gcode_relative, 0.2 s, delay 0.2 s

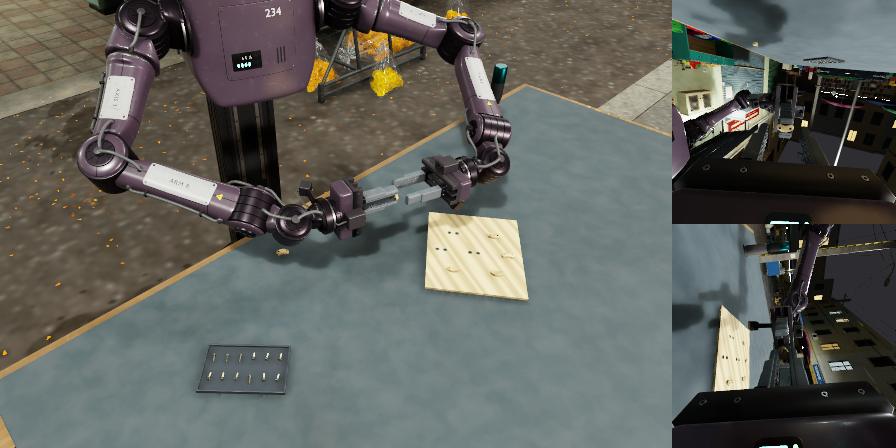R 516 120 155, 0 100 0, 1 0 100, 13. L 513 154 154, 0 -100 0, 100 0 -1, 44. Base. Camera 1227 -329 772, -70 33 -64, 43 90 -1

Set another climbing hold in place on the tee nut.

T1 G91 G1 X0.0 Y0.0 Z0.0 A0.0 B0.0 C0.0 S10.4
T2 G91 G1 X0.3 Y-3.1 Z0.1
